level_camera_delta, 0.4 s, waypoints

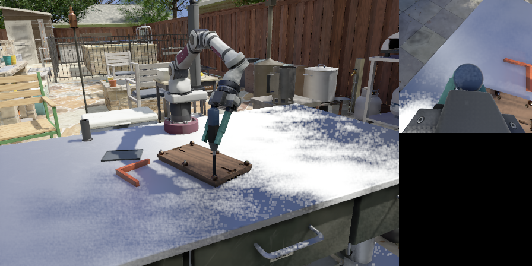R 26 285 810, -35 82 -45, -79 0 61, 34. Camera 444, -1 31 95, 100 3 0

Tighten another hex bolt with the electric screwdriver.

R500505500499501500466
